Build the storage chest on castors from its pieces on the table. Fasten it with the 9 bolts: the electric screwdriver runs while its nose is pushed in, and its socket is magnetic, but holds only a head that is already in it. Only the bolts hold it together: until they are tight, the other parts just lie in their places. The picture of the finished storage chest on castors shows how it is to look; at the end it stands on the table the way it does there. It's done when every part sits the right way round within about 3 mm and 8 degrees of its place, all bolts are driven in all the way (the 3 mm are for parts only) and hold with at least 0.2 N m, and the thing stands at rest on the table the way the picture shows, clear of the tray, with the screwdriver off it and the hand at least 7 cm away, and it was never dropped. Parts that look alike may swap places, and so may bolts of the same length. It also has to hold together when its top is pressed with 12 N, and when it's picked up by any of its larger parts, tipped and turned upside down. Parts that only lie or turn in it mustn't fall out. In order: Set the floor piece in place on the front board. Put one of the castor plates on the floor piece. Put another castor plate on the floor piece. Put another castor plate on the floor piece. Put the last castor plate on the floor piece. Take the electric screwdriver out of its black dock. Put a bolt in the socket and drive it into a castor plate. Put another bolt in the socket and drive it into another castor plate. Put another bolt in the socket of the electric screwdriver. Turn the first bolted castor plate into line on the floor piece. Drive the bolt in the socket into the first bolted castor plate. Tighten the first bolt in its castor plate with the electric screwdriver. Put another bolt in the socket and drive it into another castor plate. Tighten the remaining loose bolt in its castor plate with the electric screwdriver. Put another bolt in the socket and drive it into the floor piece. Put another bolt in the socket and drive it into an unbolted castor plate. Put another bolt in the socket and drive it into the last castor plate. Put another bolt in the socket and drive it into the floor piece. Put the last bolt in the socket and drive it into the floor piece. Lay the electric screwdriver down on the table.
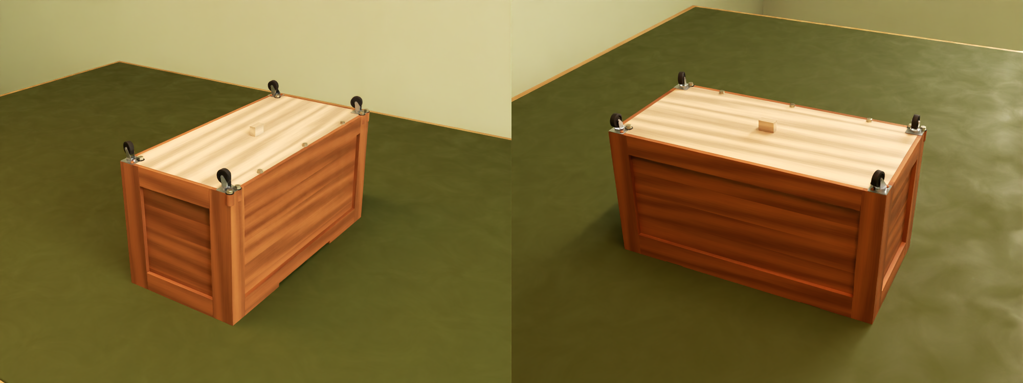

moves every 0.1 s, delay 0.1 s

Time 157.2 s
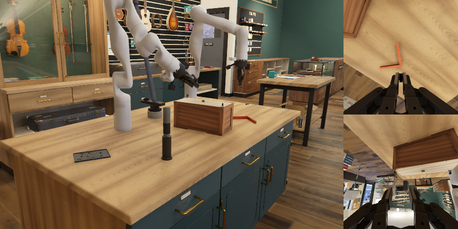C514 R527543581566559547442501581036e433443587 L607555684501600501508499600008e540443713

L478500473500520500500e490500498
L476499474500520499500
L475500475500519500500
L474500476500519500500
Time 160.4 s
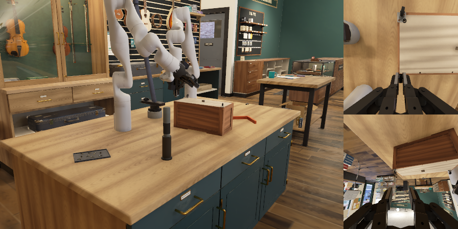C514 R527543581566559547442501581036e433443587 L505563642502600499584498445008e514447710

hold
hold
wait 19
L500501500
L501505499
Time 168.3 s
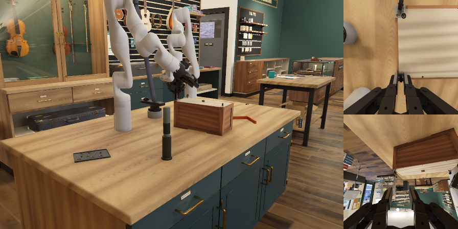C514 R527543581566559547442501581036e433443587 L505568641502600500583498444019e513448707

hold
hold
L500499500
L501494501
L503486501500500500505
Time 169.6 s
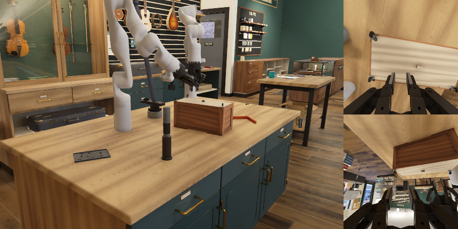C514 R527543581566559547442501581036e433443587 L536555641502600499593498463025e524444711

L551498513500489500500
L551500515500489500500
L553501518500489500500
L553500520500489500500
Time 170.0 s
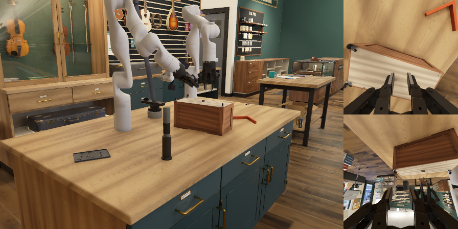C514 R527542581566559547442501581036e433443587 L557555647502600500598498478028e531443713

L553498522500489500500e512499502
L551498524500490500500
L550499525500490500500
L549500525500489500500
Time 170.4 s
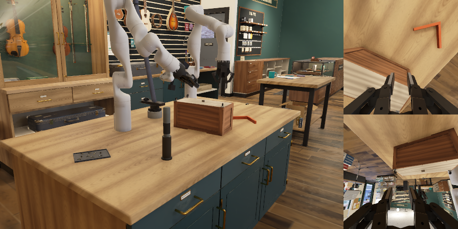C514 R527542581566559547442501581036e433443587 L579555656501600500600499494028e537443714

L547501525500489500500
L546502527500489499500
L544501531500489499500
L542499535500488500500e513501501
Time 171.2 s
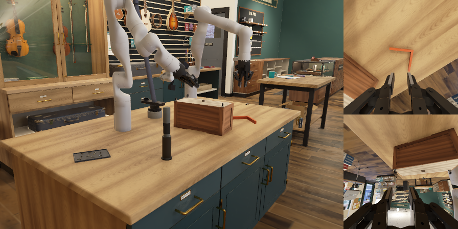C514 R527542581566559547442501581036e433443587 L614555684501600500596499527028e550444715

L528502547500488500500
L526500549500488500500e512500506
L523499550500488500500
L518499550500488500500
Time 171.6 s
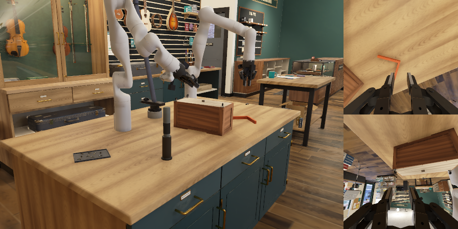C514 R527543581566559547442501581036e433443587 L625556704501600500590499543028e556444718

L514498551500489500500
L513497552500489499500
L511498553501489500500
L510499553501490500500
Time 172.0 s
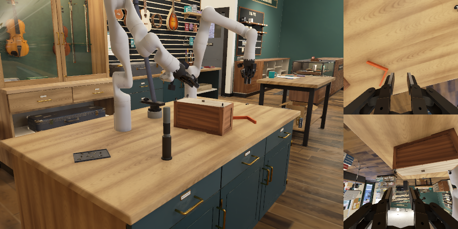C514 R527543581566559547442501581036e433443587 L631555725501600500582499557028e560443723

L508500554500490500500e512501508
L506501555500489500500
L506502556500489500500
L507502556500490500500
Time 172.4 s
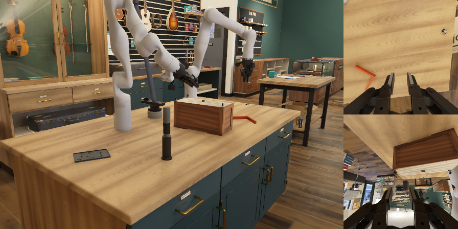C514 R527543581566559547442501581036e433443587 L634555748501600500572499569028e566444727

L505502555500490500500
L504503553500489500500
L504504554501488500500
L504505555501488500500e528510512
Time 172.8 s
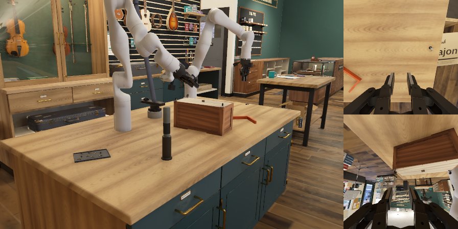C514 R527543581566559547442501581036e433443587 L636557771500600500560500580028e576446733

L506505554500488500500
L507508552500488500500
L508514550500487499500
L507524546500487500500
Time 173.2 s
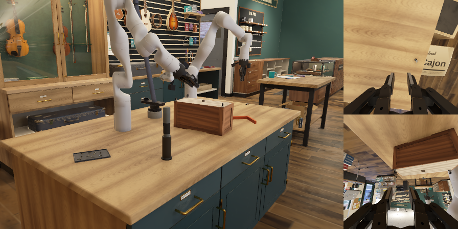C514 R527543581566559547442501581036e433443587 L639560793500600500545500589028e589452741

L504537532500487500500e534522514
L502548517501488500500
L500551506501489499500
L499548500501491499500
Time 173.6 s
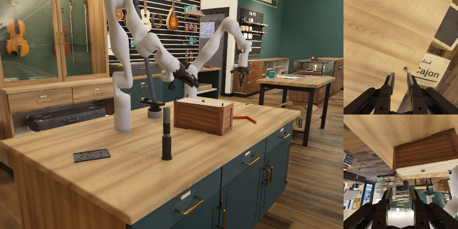C514 R527543581566559547442501581036e433443587 L640578802499600500529500596028e603461746

L499542498
L500535498500498499500e516515501
L501524499
L501515499
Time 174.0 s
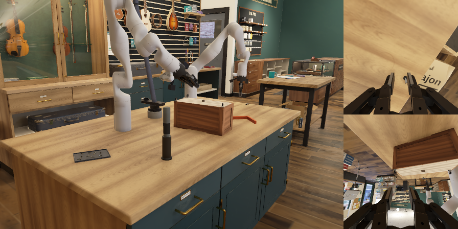C514 R527543581566559547442501581036e433443587 L640593801500600500524500597028e610468747

hold
L499502500
hold
hold
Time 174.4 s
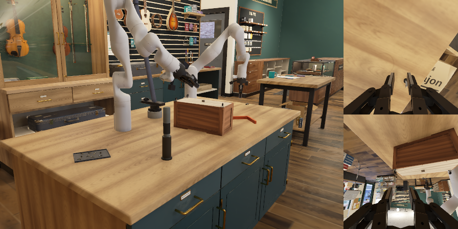C514 R527543581566559547442501581036e433443587 L640595801500600500524500597028e610468747

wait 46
L501500500500499500504
L503501501501497499500
L505501501502493498500
L508502500502488496500
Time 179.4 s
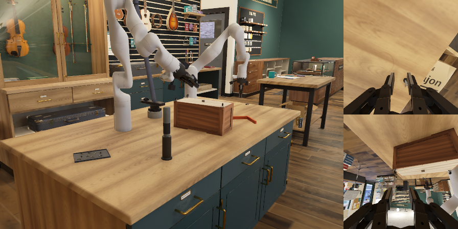C514 R527543581566559547442501581036e433443587 L641595802501600501521499598032e611469746

L511503500503485494500
L512504501503483493500
L511504501502482493500
L512503502502482492500
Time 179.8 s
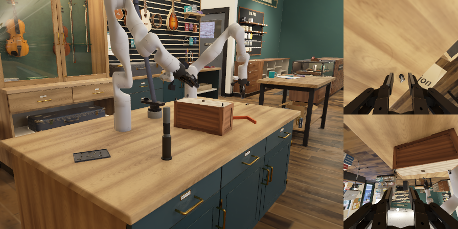C514 R527543581566559547442501581036e433443587 L646597802509599506498494600032e611469743

L512504500502482492505
L513504500502482492500
L513504499501483492504
L514504500501483491500e502503491
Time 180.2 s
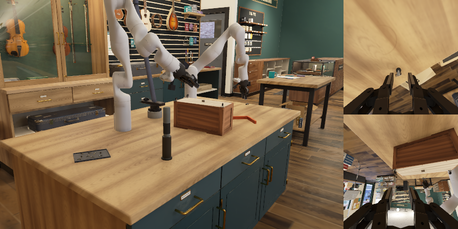C514 R527543581566559547442501581036e433443587 L652598802518598512471494596032e611470739

L514505501500483491500
L513509501500486492500
L510512502500490494500
L505513502500495497500
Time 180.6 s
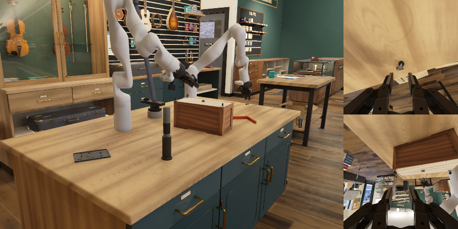C514 R527543581566559547442501581036e433443587 L658601802526595516450498587035e613472738

L503509502
L502504500
hold
hold
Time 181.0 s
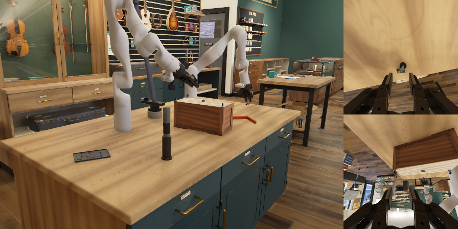C514 R527543581566559547442501581036e433443587 L659605802527595517448499585036e614474739

L500500500
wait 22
L501502501
L501506502500499500500
L501509503
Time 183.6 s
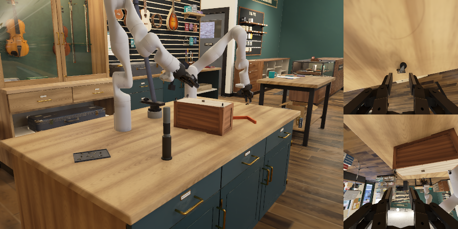C514 R527543581566559547442501581036e433443587 L659606803527595517448499585036e615474740

L501509503
L502507502
L502506501
L501504500
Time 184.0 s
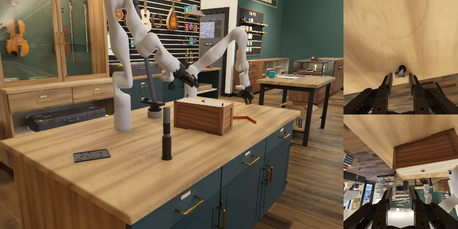C514 R527543581566559547442501581036e433443587 L660609803527595517448499585036e617476741

L500502501
L500502500500500500464
hold
hold
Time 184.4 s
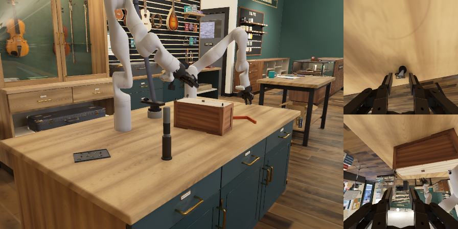C514 R527543581566559547442501581036e433443587 L660609804527595517447500585034e617476741

hold
hold
hold
hold
hold
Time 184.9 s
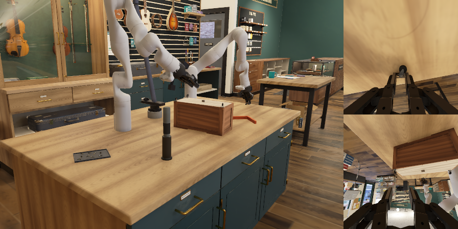C514 R527543581566559547442501581036e433443587 L660609804527595517447500585019e617476742

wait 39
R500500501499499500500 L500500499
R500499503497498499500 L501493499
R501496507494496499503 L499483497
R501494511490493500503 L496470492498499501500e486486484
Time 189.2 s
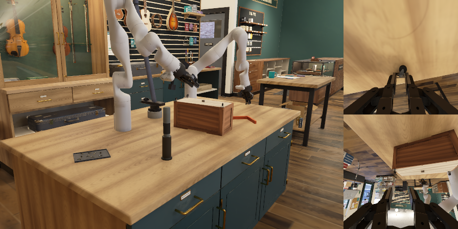C514 R527542582565560546440505579036e433442589 L660606803527595517447500585019e615474740

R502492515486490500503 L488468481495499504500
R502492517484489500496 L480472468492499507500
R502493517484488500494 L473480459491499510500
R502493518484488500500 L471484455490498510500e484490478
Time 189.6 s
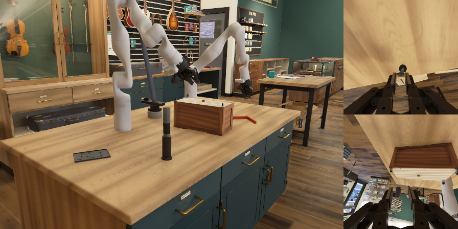C514 R528539589558570542428520566033e434439602 L652594792519598508446503584020e607467732

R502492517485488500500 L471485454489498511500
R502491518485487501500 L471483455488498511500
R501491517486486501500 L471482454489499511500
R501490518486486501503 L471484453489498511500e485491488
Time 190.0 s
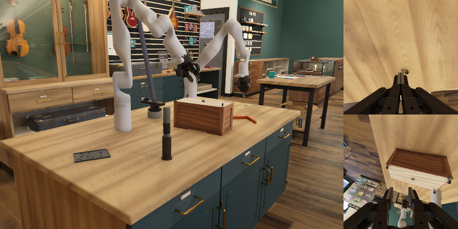C514 R529535597550579536417532546033e434437614 L640587773506600494443508582000e599462726

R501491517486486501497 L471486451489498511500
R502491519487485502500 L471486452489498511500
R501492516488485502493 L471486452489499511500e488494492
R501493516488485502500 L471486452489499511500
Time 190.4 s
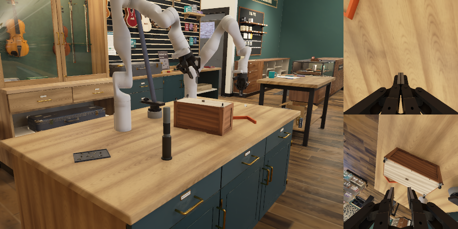C514 R529531604542586530409537520029e434436622 L628580753492598480439511579000e593459722

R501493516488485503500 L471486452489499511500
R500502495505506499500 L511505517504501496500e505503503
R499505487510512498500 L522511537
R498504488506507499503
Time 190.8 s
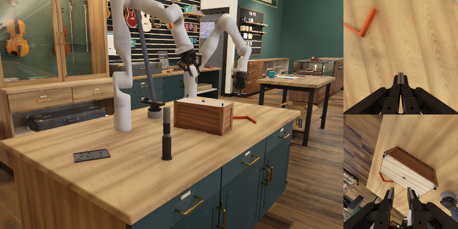C514 R529531603541586529409537520029e434436622 L628580754492598480439511578000e593458722

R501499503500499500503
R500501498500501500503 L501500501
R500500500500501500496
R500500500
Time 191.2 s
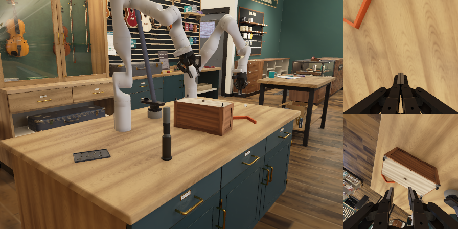C514 R529531604541586530409537520031e434436622 L628580753492597479439512579000e592458722

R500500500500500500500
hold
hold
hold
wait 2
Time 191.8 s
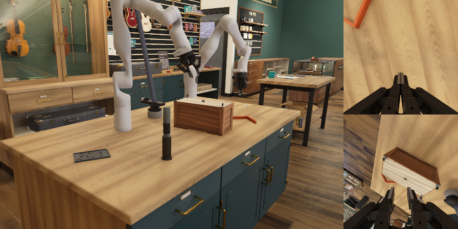C514 R529531604541586530409537520028e434436622 L628580753492597479440511579000e592458722

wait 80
L500500501500500500514
L502501504501500500506
L504502509502500499510
L507504518504500498500
L510504527507500498519
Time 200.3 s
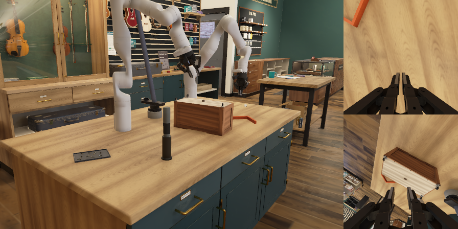C514 R529531604541586530409537520028e434436622 L629581756493598481440510579010e594459722

L513505536509499497500
L515507541511500496506
L513511539510500496500e514512500
L512515530508500497500
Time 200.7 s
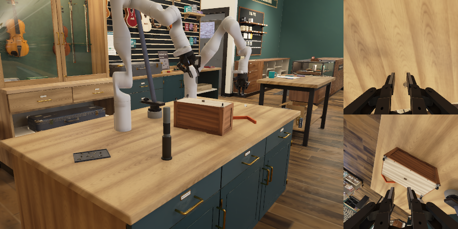C514 R529531604541586530409537520028e434436622 L635584770497600494440503580027e599463723

L508520519506500498500
L505523507
L501520502501500499500
L500512501
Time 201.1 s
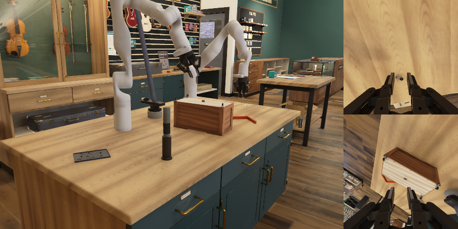C514 R529531604541586530409537520028e434436622 L638592777499600501440499580028e605468724

L500506499
hold
hold
hold
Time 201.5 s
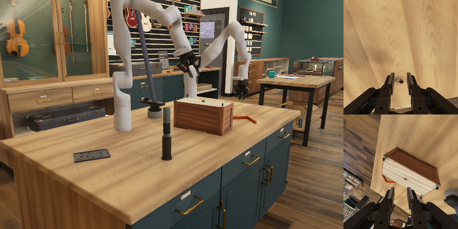C514 R529531604541586530409537520028e434436622 L638595777500600501440499580028e605468724

hold
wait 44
L500500501500502500500
L501501501499505500504
L502502502498510500500
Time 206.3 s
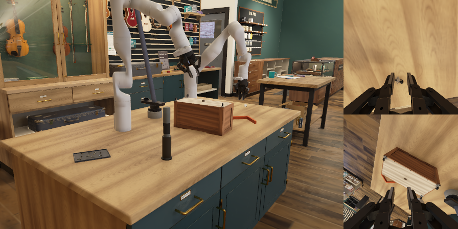C514 R529531604541586530409537520028e434436622 L638595778500600500443500582028e605468725

L503502503497515500500
L503501503496518499500
L503502503496518498500
L503502502496518498500
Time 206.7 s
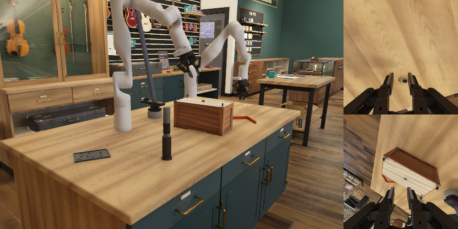C514 R529531604541586530409537520028e434436622 L639596779500600495464505593032e606466732

L503501502496518499500e503499517
L504500503496519498503
L503502503496518498503
L503502503496518497500
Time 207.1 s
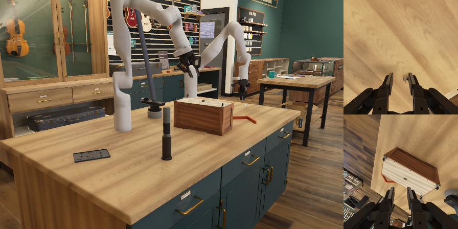C514 R529531604541586530409537520028e434436622 L640596780501599490490510599035e607466740

L503502503496518497497
L503501503496518497500
L504501502496518497500
L504501503496518497500e503502517
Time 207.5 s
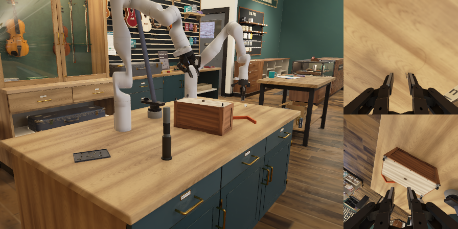C514 R529531604541586530409537520028e434436622 L641597781501599484517516597032e607465748

L503502503496518496500
L503502502496518496500
L503501502496518496500
L503501502496518495504
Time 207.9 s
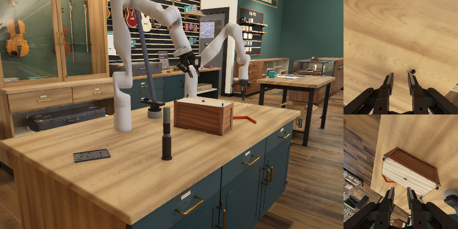C514 R529531604541586530409537520028e434436622 L642597782501597478543519588032e608466755

L503502503496517495500
L503502503496517495500
L503502503496517495500e502505516
L504502503496518494500
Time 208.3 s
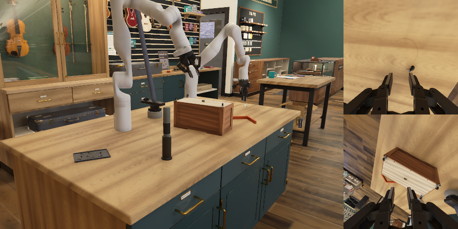C514 R529531604541586530409537520028e434436622 L643598784502596472566520573035e608467762

L504502502496518494500
L504501503496517494500
L504501502496517494500
L503502503496517493500
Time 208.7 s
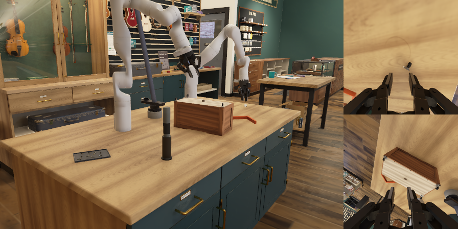C514 R529531604541586530409537520028e434436622 L645599785502594466584517552036e608469770

L503502503497517493500
L503501504497517493500
L504500502496517493500
L503501502496516493500
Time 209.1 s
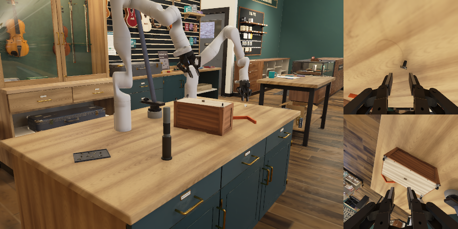C514 R529531604541586530409537520028e434436622 L646599787503592461595510529036e608471777

L504503501496516492500
L502507500497514493500e503508512
L501510498498511495500
L502510495499507497500
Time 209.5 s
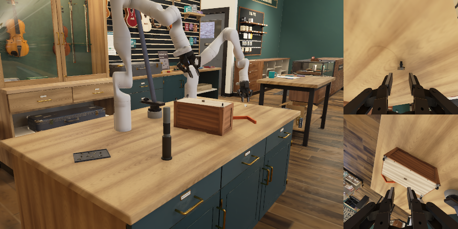C514 R529531604541586530409537520028e434436622 L647602787503590456600501508036e609474782

L501509496
L500506497
hold
hold
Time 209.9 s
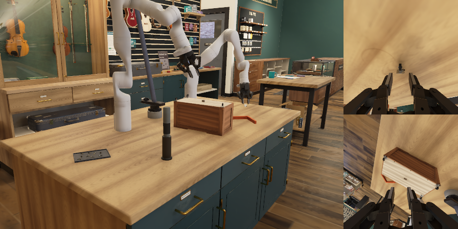C514 R529531604541586530409537520028e434436622 L648605786503590456600500506036e610475783

L500500500
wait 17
L500501500
L500504499499501500500
L499507497499502500500
L499508496
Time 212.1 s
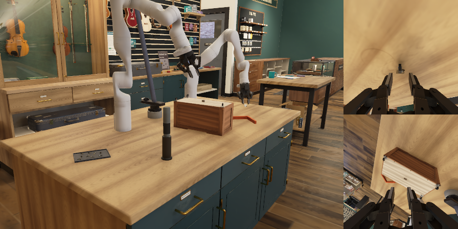C514 R529531604541586530409537520028e434436622 L648606785502589455600500505036e610476783

L499508496
L500507497
L501505498
L501502499
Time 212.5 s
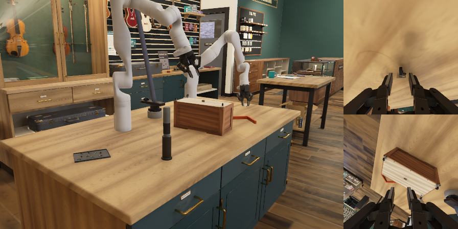C514 R529531604541586530409537520028e434436622 L647609784502589455600500504036e611477784

hold
L500500499500500500465
hold
hold
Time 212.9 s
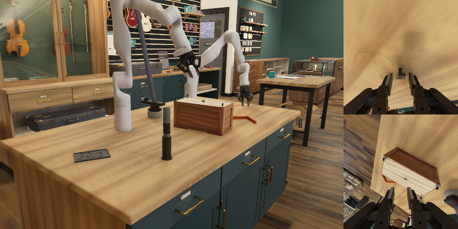C514 R529531604541586530409537520028e434436622 L648609784502589455600500504031e611477783

hold
hold
hold
hold
hold
